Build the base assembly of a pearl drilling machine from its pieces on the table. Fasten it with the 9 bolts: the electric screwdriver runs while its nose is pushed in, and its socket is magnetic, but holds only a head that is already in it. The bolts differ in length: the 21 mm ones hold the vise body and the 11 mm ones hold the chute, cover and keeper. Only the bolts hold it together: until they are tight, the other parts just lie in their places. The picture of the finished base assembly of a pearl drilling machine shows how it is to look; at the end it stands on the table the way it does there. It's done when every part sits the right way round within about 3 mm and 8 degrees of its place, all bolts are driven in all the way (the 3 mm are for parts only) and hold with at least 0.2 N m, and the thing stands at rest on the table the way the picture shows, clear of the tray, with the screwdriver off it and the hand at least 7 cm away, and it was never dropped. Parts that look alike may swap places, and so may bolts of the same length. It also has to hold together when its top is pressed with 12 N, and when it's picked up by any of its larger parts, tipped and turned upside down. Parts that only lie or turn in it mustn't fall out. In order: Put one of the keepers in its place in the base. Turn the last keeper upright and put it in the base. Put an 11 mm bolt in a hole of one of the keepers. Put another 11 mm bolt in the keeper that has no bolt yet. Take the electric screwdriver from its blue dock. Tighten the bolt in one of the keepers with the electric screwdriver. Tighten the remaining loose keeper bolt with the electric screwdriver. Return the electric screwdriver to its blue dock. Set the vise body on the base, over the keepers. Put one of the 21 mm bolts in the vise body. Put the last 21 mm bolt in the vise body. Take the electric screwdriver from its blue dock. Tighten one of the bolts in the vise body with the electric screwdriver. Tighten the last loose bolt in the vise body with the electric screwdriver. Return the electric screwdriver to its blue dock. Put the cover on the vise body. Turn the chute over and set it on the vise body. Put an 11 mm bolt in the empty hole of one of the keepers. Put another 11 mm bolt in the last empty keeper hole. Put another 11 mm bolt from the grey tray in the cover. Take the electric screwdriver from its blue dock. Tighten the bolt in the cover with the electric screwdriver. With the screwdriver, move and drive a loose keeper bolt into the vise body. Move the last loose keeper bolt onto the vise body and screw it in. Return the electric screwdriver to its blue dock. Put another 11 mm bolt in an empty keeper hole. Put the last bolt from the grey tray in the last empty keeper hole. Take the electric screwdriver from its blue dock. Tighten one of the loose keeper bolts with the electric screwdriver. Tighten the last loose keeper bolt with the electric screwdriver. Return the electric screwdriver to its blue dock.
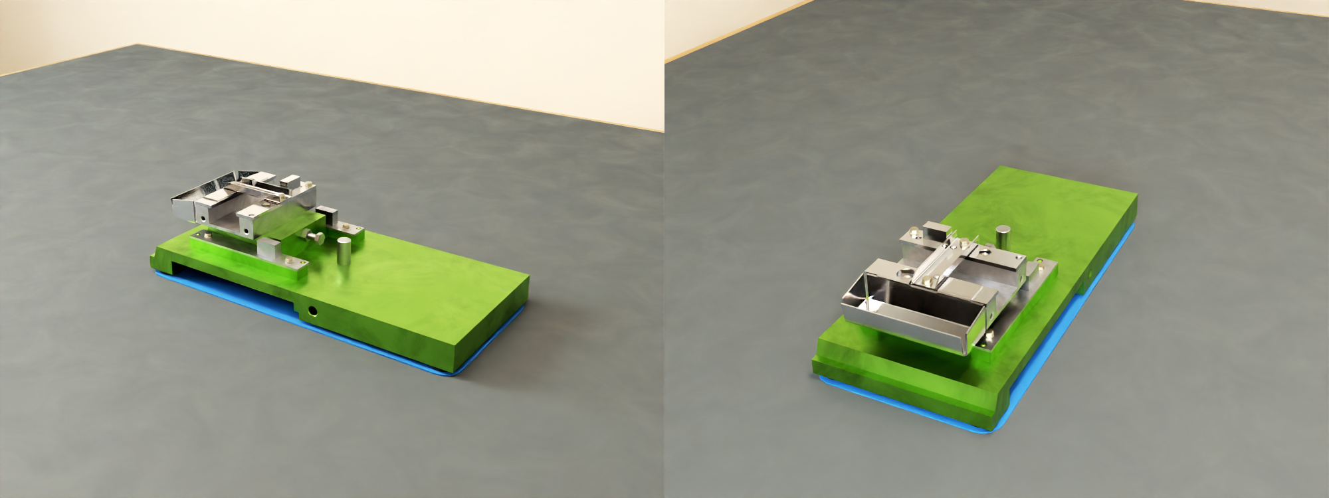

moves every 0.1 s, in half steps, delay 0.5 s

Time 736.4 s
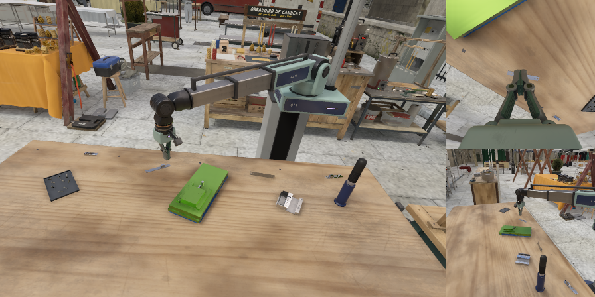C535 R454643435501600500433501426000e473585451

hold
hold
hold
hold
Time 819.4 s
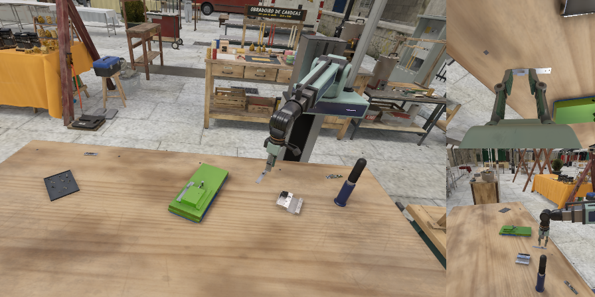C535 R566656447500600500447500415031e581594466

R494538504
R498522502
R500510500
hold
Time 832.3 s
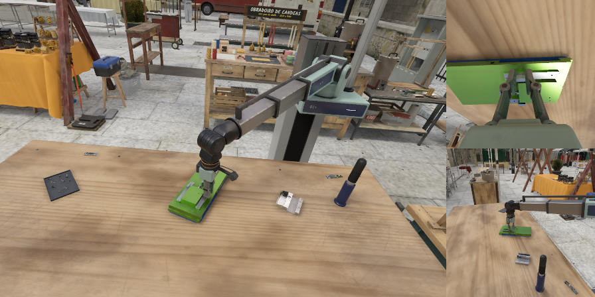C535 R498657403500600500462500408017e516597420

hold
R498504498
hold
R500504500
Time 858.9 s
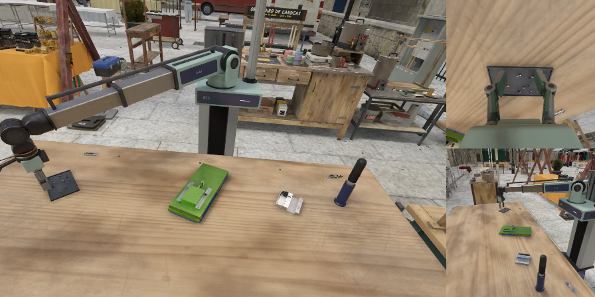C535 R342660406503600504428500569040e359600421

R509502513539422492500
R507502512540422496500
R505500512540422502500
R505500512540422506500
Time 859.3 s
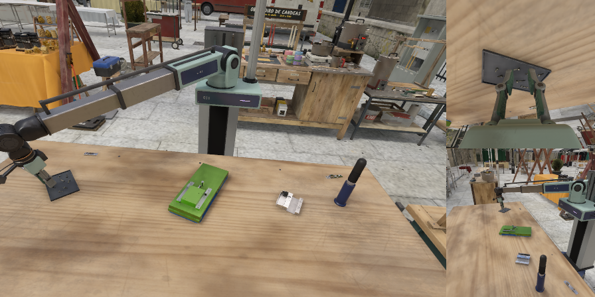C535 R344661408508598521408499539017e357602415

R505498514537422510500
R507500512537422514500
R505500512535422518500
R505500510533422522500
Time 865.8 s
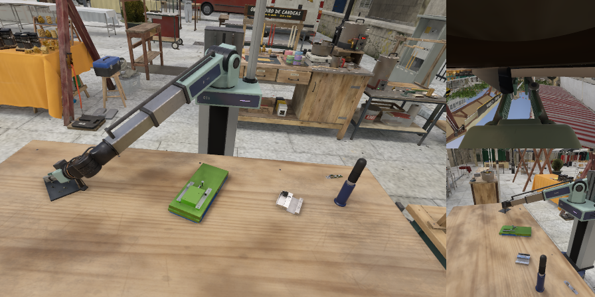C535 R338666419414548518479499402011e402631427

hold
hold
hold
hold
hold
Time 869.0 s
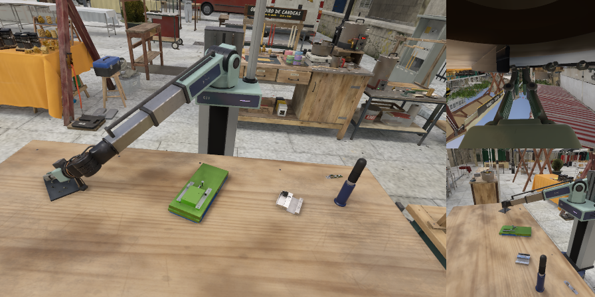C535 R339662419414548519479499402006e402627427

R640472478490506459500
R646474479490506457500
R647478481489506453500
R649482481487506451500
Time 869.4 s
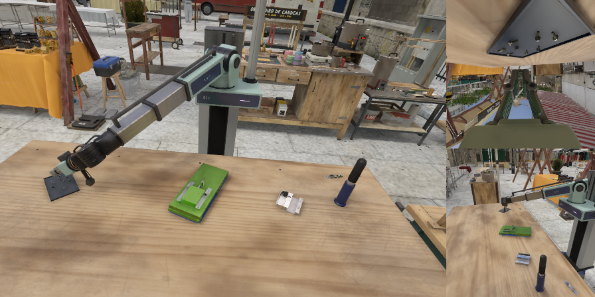C535 R351655417420557518477499403006e409618426

R652484477487506449500
R652486475485506449500
R652486475485508449500
R650490477485508449500
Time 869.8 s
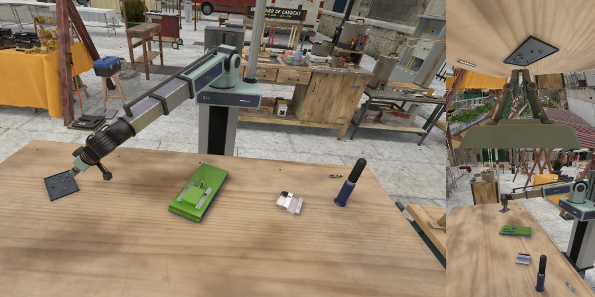C535 R373650413434574517474499403006e422605424

R648494477485508449500
R648498477485506449500
R648500475483506451500
R648500473483506453500
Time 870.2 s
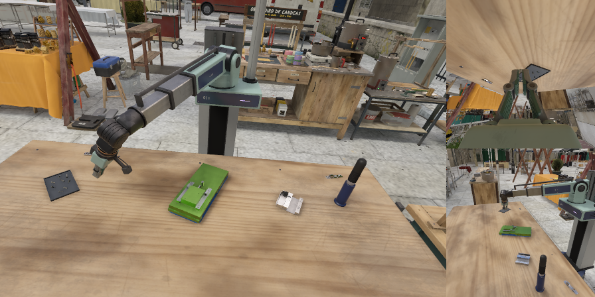C535 R397647410457589513471499404006e432594424

R648500471485506455500
R648502473486506459500
R648506475486506461500
R644512476488506465500
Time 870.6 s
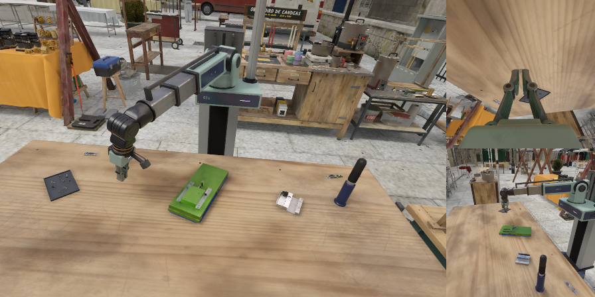C535 R420646406482598506467500406006e440588425

R631516480488504471500
R611524483491504477500
R583532489493502484500
R553538491
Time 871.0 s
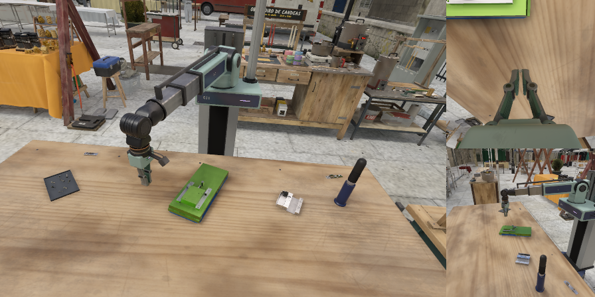C535 R444646402506600498464500407006e449587425

R528536496498502494500
R512530499
hold
hold
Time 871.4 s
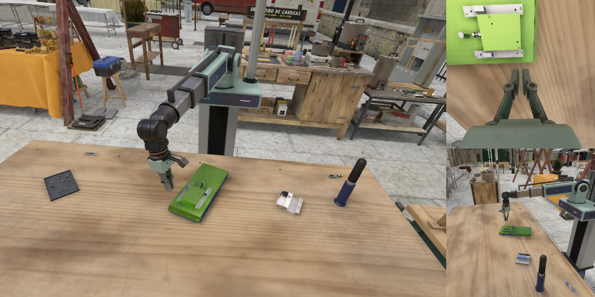C535 R464649399520598491462500407006e460590426

hold
hold
hold
hold
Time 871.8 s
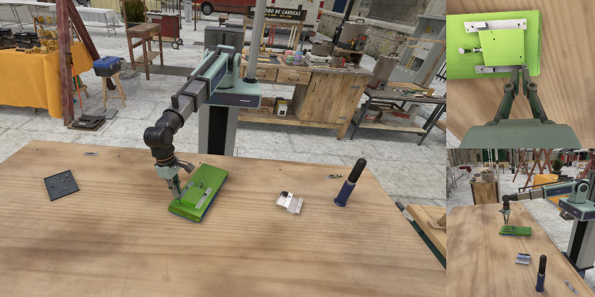C535 R469654398524597490461500408006e463595426

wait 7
R500502500
R500506500
R500508500
R500508500
R502506500
R502506500
R500506498
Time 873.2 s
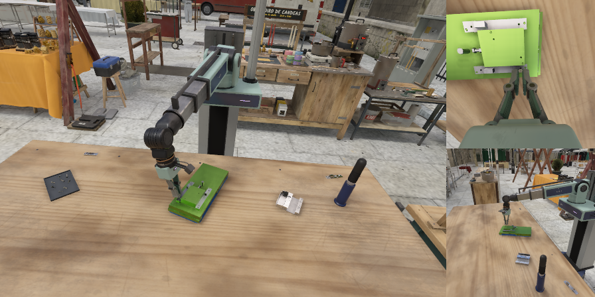C535 R469655398524597490461500408006e463596426

R500506498
hold
hold
R500502500
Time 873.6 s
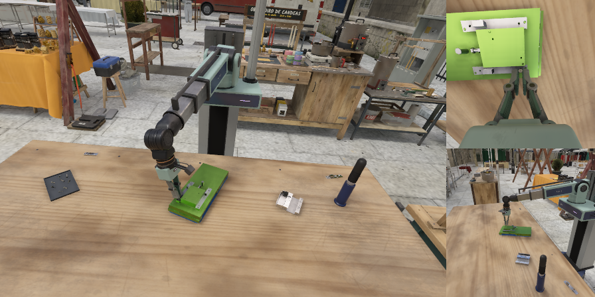C535 R469656398524597490461500408006e463597426

hold
hold
hold
hold
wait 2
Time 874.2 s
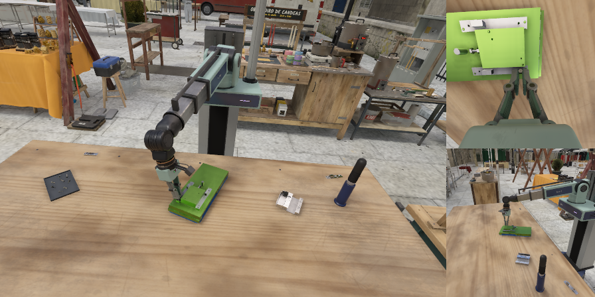C535 R469657398524597490461500408006e463598426

hold
R500502500
R500504500
hold
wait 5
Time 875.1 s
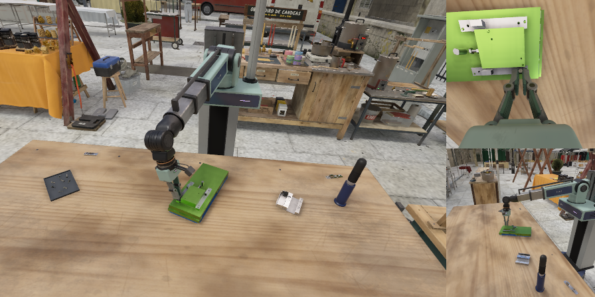C535 R469657398524597490461500408006e464598426

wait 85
R500502500500500500514
R500502500500500500505
hold
hold
R500498500
R500486500
R496474500500502500500
R482460507502512502500
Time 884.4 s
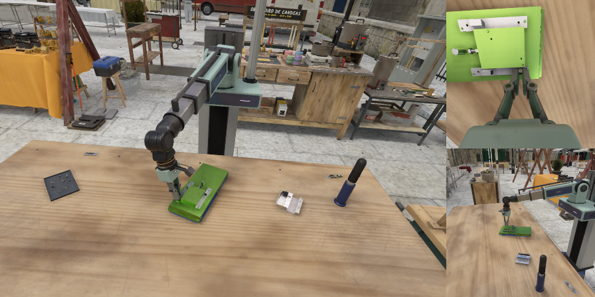C535 R469658398524597490461500408006e464598426

R461454516504526506500
R432462524507548512500
R412474529511564517500
R400490530515576519500
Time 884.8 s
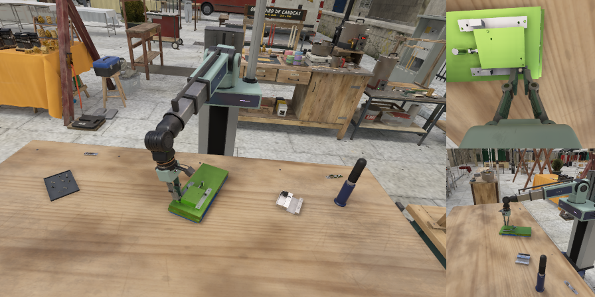C535 R469657398524597490461500408011e464598426

R398500530517582519500
R402502530519584517500
R406504531521584515500
R412506529523584513500
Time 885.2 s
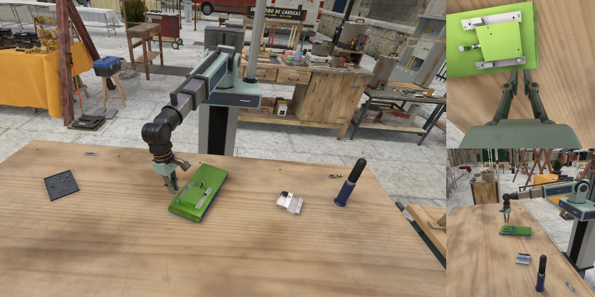C535 R464651399520597489451500413011e461592429

R416508529525584510500
R420510527526584508500
R422510527526584504500
R426508528526586500500
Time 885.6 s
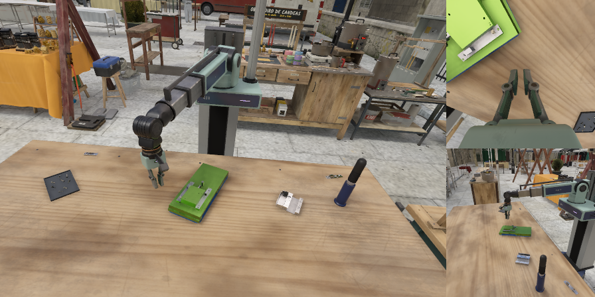C535 R449650404506600492419501441011e455590431

R430508530526586498500
R432508528526586494500
R432510526527584492500
R432510524525584487500
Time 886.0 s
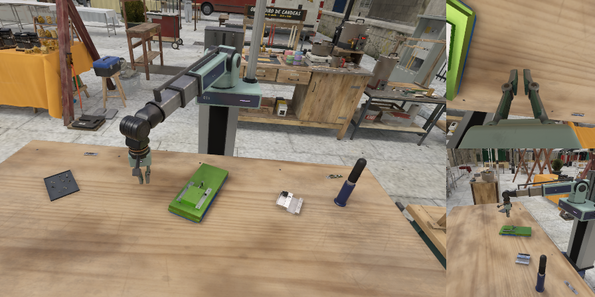C535 R435651409500600505401500484011e446591428

R435510522523584485500
R435508522521584483500
R435508522519584481500
R437508520515584479500
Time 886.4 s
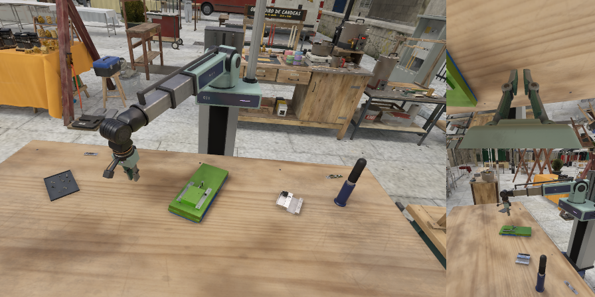C535 R424652413506598518405500530011e432593425

R437508518513584479500
R437508518509584477500
R435508518507584476500
R433508520504584474500
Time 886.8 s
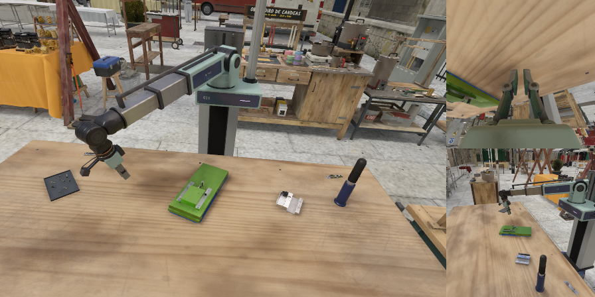C535 R413654417523594523429500570011e414597424

R433508520502584474500
R431510520498584474500
R429510520496584474500
R427510518491586475500
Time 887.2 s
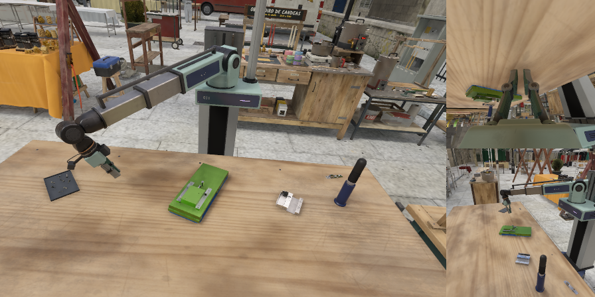C535 R403655420543589515467500595011e395601430

R425508518489586475500
R423508517485586477500
R419506519483584479500
R415506521481584483500
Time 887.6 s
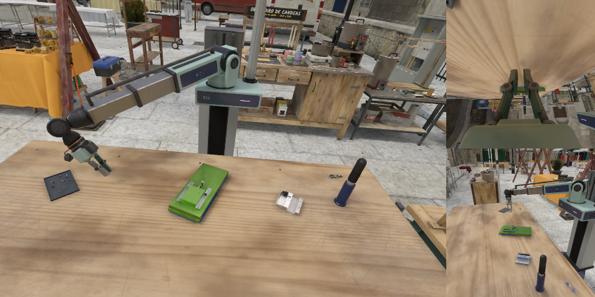C535 R392656423557582493513500599011e378606443

R411508523481584485500
R406512525479584487500
R402512526477582489500
R404512526478578493500
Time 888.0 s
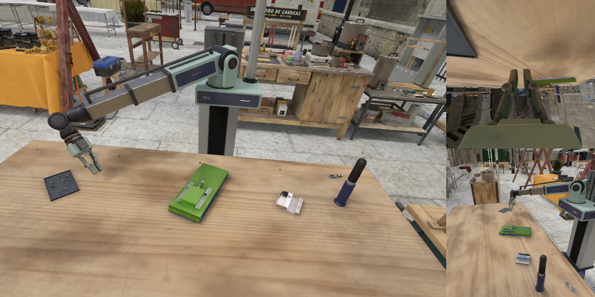C535 R380658426557572461557499582011e368612462

R408508527480570495500
R418508527482560499500
R426506526486548499500
R441506521488538501500
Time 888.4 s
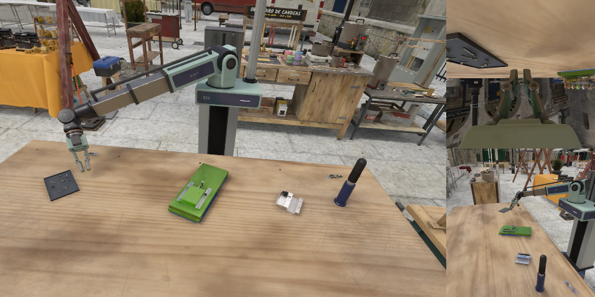C535 R366659430539562432587499549011e366618480

R455506515492526502500
R473504510496516502500
hold
hold
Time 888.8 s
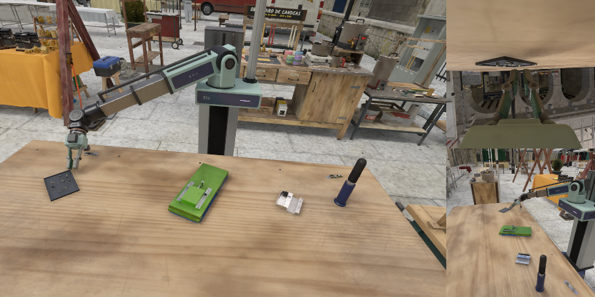C535 R352661434510552415599499511011e368624492

hold
hold
hold
hold
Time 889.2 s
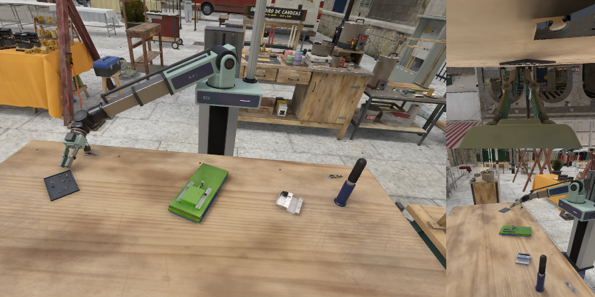C535 R344662437495547412600499494011e368627496

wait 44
R500500498
R501500490
R499502478
R498502462500502500500
R497506450
R497510450
R498516458500502500500
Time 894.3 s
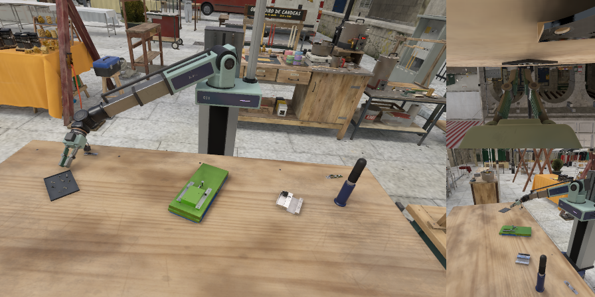C535 R343662437494547412600499493011e368627496

R500520474
R499520486
hold
R500508498
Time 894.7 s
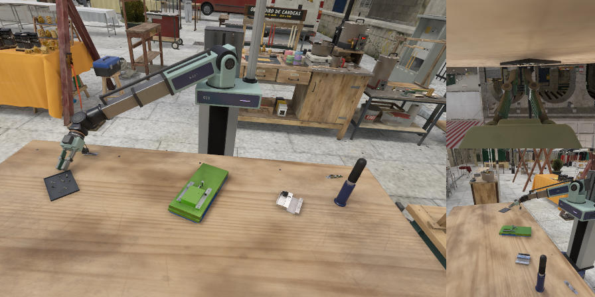C535 R343662431493547412600499492011e368627492

hold
R500502500500500500489
hold
hold
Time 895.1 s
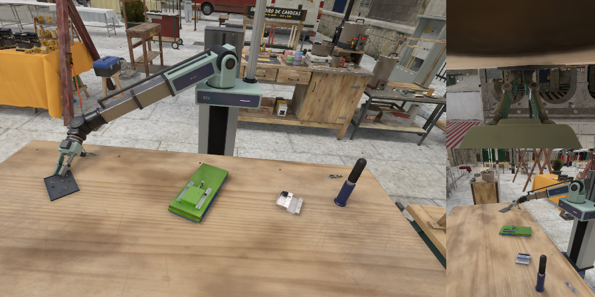C535 R343665427493547412600499491011e368630487

hold
hold
hold
hold
hold
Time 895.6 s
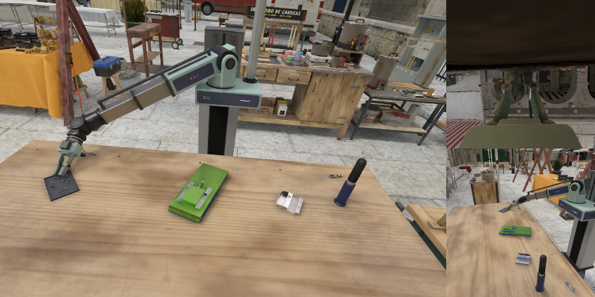C535 R342666427492547412600499491007e368630487

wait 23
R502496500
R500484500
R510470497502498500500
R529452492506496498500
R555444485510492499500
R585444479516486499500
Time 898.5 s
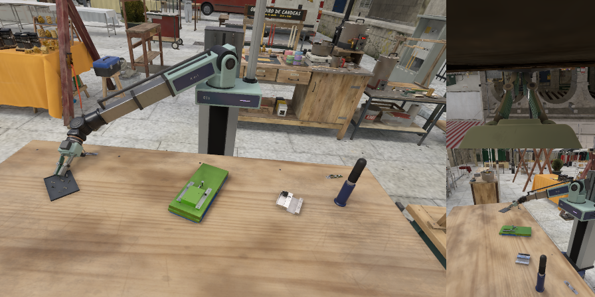C535 R342666427493547412600499491006e368630487

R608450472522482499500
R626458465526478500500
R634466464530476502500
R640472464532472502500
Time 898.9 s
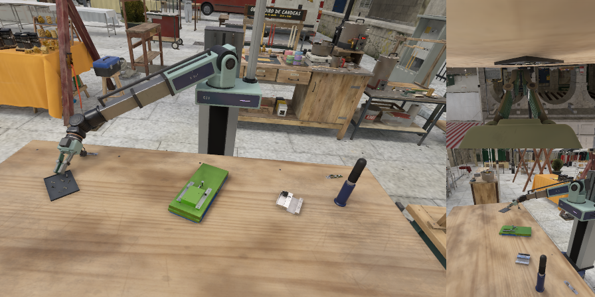C535 R345661426494549413600499493007e369627486

R642476466536470504500
R644480466538470504500
R644484466540468506500
R644488464540466508500
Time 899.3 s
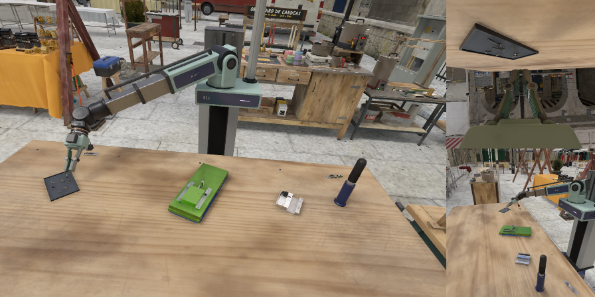C535 R362653422502559419600499502006e379615481

R644490464539464510500
R644490462541464514500
R644490464541464516500
R644492464541464518500
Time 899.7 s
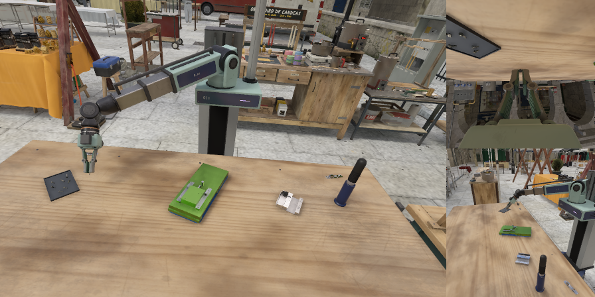C535 R384649416512573433598499518006e394604470

R642492466539464518500
R642494466539464520500
R642494464537466522500
R642496462535466524500
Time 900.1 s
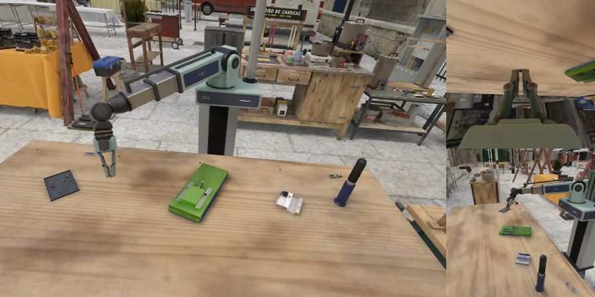C535 R407647410518587454593499536006e411595456

R640498462533466526500
R638498462531466526500
R638498464529468526500
R640500464525470525500
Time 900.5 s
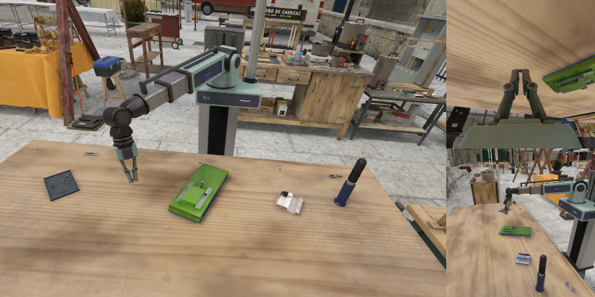C535 R430646404515596478584499554006e432589440

R640504462523472525500
R640506462521474523500
R632510464517478521500
R622514467513482517500
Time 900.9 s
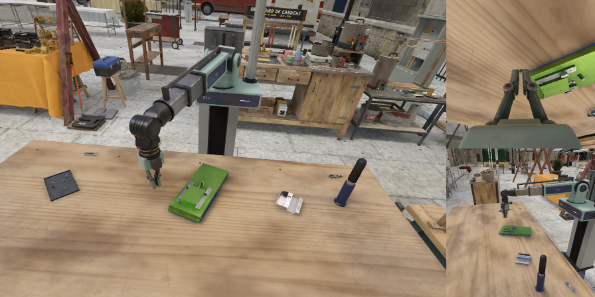C535 R452646398503600498573500568006e456587425

R604520472511486515500
R579530481507490510500
R553538487506492506500
R527538492
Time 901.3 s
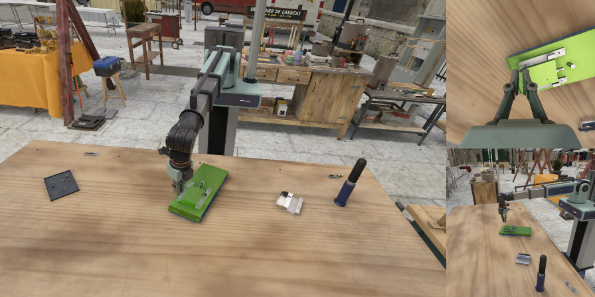C535 R474646392488599510562499579006e481588412

R512530495
hold
R500510500
hold
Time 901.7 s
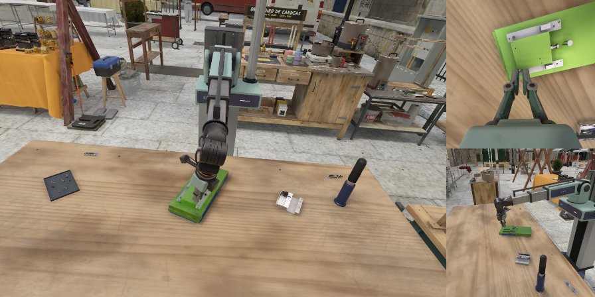C535 R490650387479597514555499583006e501591405

hold
R500500500
hold
hold
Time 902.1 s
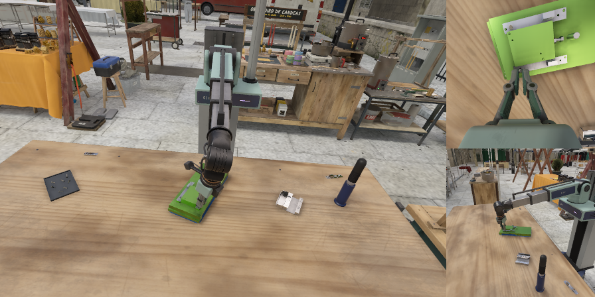C535 R493654387479597515554499584006e505596403

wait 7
R500504500
R502506500
R502508500
R502506500
R500506500
R500506498
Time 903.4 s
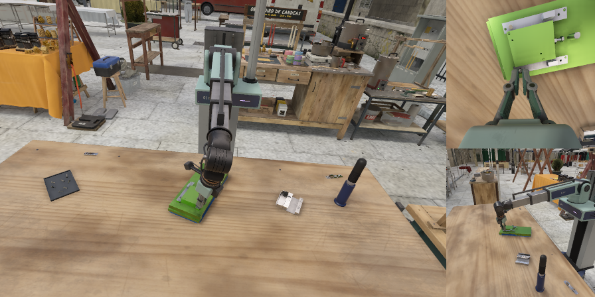C535 R492655387479597515554499584006e505596403

hold
R500504498
hold
hold
